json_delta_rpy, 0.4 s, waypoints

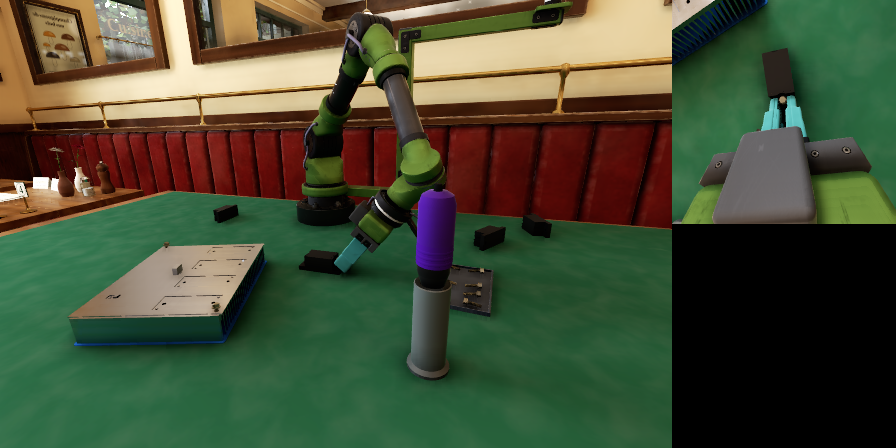R 308 187 22, 3 -62 -79, -100 -4 0, 11. Camera 831 410 283, -86 -40 -31, -40 91 -4

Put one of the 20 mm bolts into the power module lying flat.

{"arm": {"position": {"x": 0.0, "y": 0.0, "z": 0.2}, "grip": 0.26}}
